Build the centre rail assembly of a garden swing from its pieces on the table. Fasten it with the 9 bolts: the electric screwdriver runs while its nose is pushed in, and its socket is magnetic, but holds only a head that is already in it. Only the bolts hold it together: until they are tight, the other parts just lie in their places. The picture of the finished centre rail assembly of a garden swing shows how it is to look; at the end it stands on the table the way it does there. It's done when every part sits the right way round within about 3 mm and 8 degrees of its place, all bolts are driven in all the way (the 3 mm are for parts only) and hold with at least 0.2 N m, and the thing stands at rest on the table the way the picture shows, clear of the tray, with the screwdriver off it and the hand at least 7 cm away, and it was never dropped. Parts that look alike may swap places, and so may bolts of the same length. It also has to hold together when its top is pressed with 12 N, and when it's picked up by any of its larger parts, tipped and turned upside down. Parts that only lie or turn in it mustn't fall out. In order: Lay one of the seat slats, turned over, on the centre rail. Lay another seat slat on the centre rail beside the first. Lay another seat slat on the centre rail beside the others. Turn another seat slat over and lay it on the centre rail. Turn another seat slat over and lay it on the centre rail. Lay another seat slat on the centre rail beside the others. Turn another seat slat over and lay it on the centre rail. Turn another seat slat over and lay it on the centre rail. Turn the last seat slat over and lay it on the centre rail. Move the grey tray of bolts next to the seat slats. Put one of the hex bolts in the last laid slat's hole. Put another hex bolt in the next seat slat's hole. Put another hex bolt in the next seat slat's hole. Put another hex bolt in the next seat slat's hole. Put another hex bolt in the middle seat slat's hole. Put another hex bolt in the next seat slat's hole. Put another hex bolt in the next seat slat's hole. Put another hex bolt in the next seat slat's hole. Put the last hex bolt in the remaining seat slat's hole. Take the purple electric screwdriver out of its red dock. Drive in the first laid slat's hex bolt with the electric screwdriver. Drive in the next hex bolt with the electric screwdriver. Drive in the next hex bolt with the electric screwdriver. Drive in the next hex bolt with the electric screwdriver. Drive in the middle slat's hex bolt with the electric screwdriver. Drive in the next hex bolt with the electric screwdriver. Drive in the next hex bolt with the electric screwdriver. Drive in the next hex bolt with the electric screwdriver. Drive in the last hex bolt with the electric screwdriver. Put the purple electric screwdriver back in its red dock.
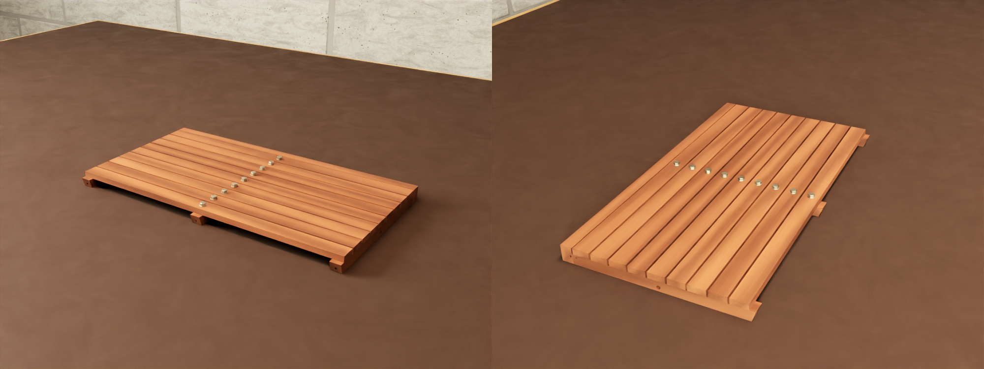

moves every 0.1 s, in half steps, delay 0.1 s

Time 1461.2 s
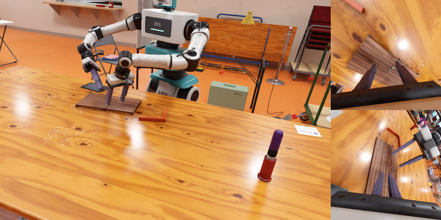C526 R418627560545570445489444418016e385573673 L441635535478593529423502436071e532572530

R476504536499468536500
R477506534501468537500
R475506534501466537500
R477504534503466535500
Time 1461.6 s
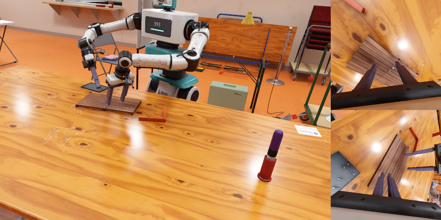C526 R413628568535582454525445421013e383568675 L441635535478593529423502436071e532572530

R477504534503466533500
R475506534504464531504
R474506536506462530500
R475504534508460530500
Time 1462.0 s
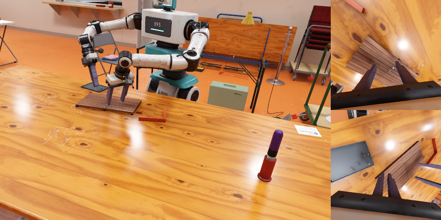C526 R408630575524590464559457432013e382564675 L441635535478593529423502436071e532572530

R477502534508460528500
R477502534509460526500e497478495
R474502536511460527500
R475502534511460525500
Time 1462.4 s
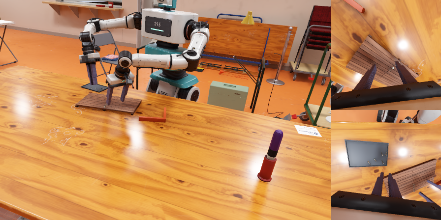C526 R402630583513596476585476453017e382560675 L441635535478593529423502436071e532572530

R477504534512460523503
R477504534514460521500
R479506530513464517500
R483510523512472513500
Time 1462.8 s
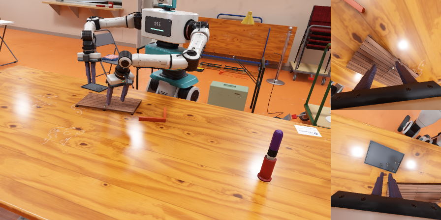C526 R397631591502599487598495480020e381557674 L441635535478593529423502436071e532572530

R488514518508480510497
R492512509505490505500
R497508505502496502500
R500506502
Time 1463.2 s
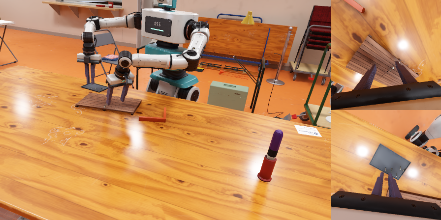C526 R395634594498600492600502493017e381557672 L441635535478593529423502436071e532572530

hold
hold
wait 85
R500500502500500500503
R500508510500496500500
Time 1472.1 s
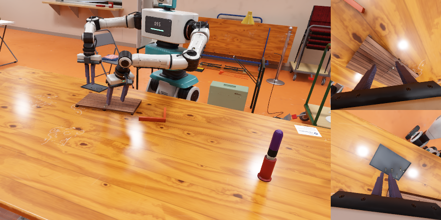C526 R395635595497600492600502493017e381557673 L441635535478593529423502436071e532572530

R500516520500490500497
R501522527500488500500
R501524527500488500500
R500520518500490500500
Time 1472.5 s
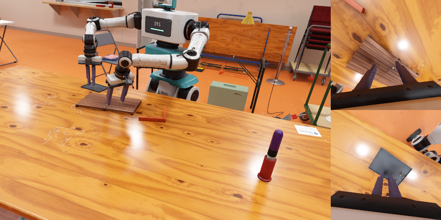C526 R395638599498600492600502500014e381558676 L441635535478593529423502436071e532572530

R500516510
R499512504
R500510502
R500510500
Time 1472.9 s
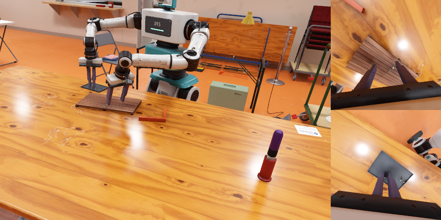C526 R395642602498600492600502504014e382559679 L441635535478593529423502436071e532572530

R498510498
R498508498
hold
R500504500
R500504500500498500486
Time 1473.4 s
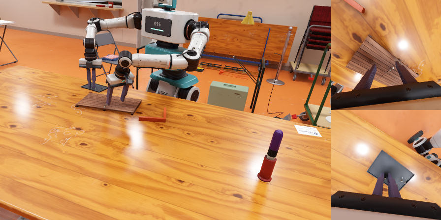C526 R394643601498600492600502504014e382560678 L441635535478593529423502436071e532572530

hold
hold
hold
hold
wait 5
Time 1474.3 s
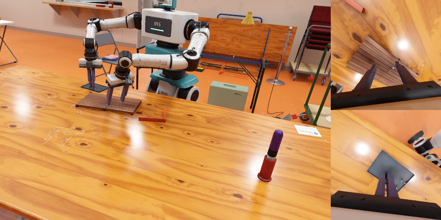C526 R394643601498600492600502505006e382560678 L441635535478593529423502436071e532572530

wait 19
R500500502
R500484500500502500500
R501466496500504498500
R506458491497510495500
R511462486493518492500
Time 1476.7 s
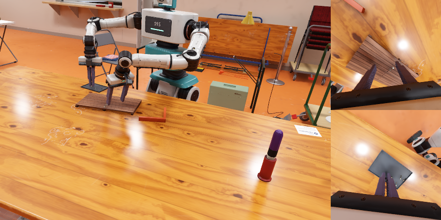C526 R395638601499600491600501502006e381559678 L441635535478593529423502436071e532572530

R517476479490528488500
R520486472490536481500
R521492468488542479500
R524494464488544477500
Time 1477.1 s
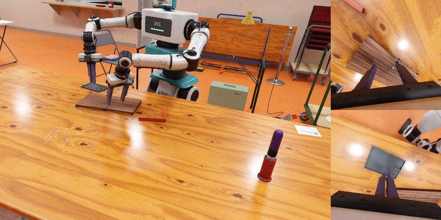C526 R399633595507598484597490479006e381558680 L441635535478593529423502436071e532572530

R526498463489542475500
R524500462489542473500e501508504
R524498464491542474500
R525496466492542472500
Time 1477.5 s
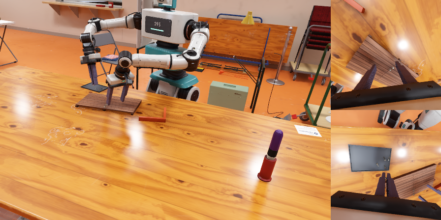C526 R403633588517595473584472453006e382560680 L441635535478593529423502436071e532572530

R527496467494540470500
R523496466494540468500
R524496464497540467500
R526496464497538467500
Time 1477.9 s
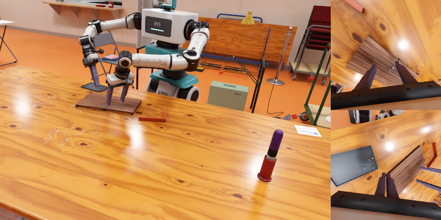C526 R409631579529587461552451430006e382564681 L441635535478593529423502436071e532572530

R526496464497536465500
R523496466499536463500
R523494466501534464500
R523494466502532462500
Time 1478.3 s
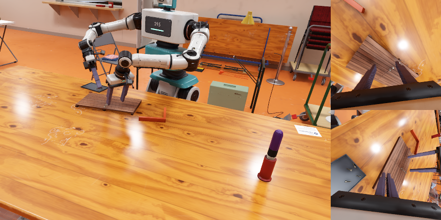C526 R414630571540578451515442420006e383568680 L441635535478593529423502436071e532572530

R523496468502532460500
R523496468502530460500
R523496468504528460500
R523496466507528458500
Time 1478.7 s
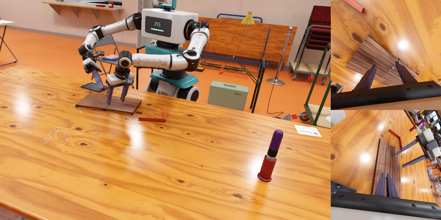C526 R419629564548567443482444419006e385573679 L441635535478593529423502436071e532572530

R523494466507526457500e509522488
R523494468507524457500
R523494468507522455500
R523494466507520455500
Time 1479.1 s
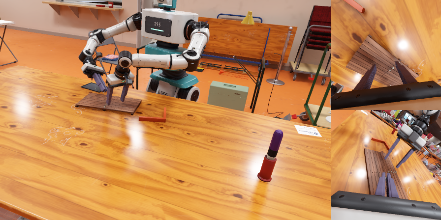C526 R424628556557551436447464424006e387578676 L441635535478593529423502436071e532572530

R523494466507520455500
R523496468509518459500
R520502472507512465500
R517510475506508473500
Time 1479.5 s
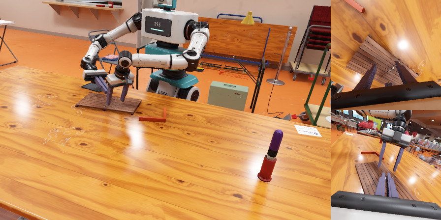C526 R429627549562536430429490431006e391586672 L441635535478593529423502436071e532572530

R515516479504506482500
R511518484502504492500
R508518489
R505516495
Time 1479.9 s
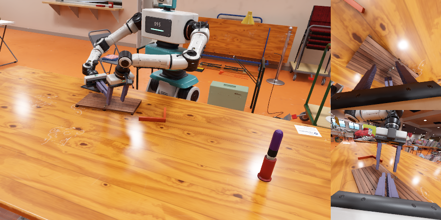C526 R432631545564530429425500433006e395591667 L441635535478593529423502436071e532572530

R503510496
R500508500
hold
R500502500
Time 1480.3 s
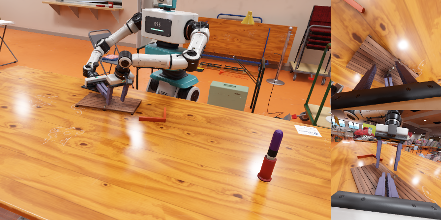C526 R433633544564530429425500433006e396593666 L441635535478593529423502436071e532572530

hold
hold
R500500500
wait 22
R500502500
R500504500
hold
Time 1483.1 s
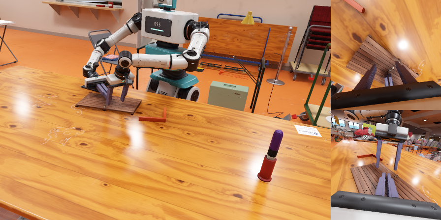C526 R433634544564530429426500433006e396593666 L441635535478593529423502436071e532572530

R500504500
R500504500
R500504500
R500504500
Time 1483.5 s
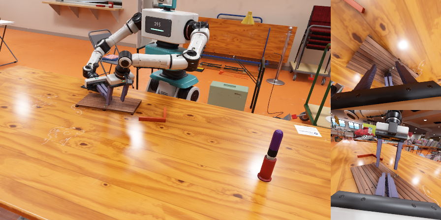C526 R433634544564530429426500433006e397593666 L441635535478593529423502436071e532572530

R500506500
hold
R500506500
hold
hold
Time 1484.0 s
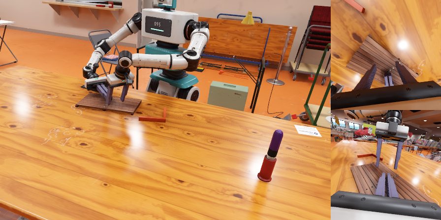C526 R433635544564530429426500433006e397594666 L441635535478593529423502436071e532572530

hold
hold
hold
hold
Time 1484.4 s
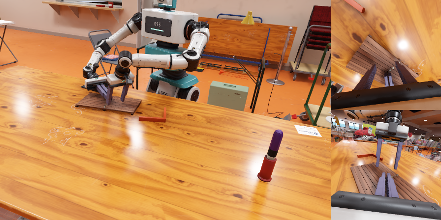C526 R433635544564530429426500433006e397594666 L441635535478593529423502436071e532572530

hold
hold
hold
hold
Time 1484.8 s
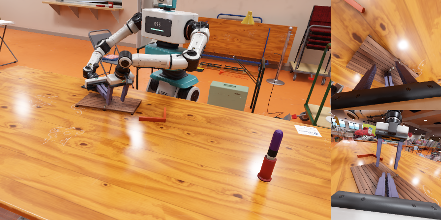C526 R433635544564530429426500433006e397594666 L441635535478593529423502436071e532572530

R500502502
R500500502
R500496500
R502494500
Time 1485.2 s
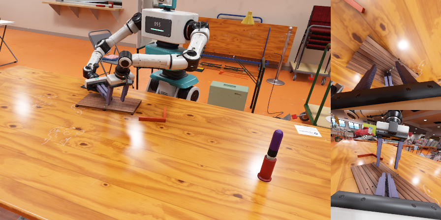C526 R433635544564530429425500433006e397594666 L441635535478593529423502436071e532572530

hold
R500502500
R500504500
R502504500
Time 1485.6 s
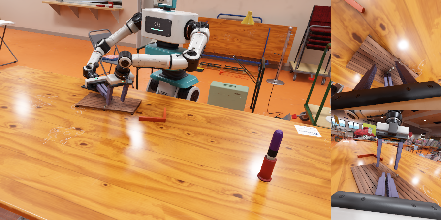C526 R433634544563530429425500433006e397593666 L441635535478593529423502436071e532572530

R500504500
R500504500
R500504500
hold
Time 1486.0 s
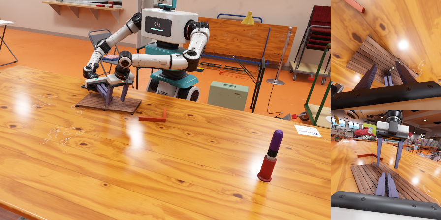C526 R433635544563530429425500433006e397594666 L441635535478593529423502436071e532572530

hold
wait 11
R500504500
R500506500
R500506500
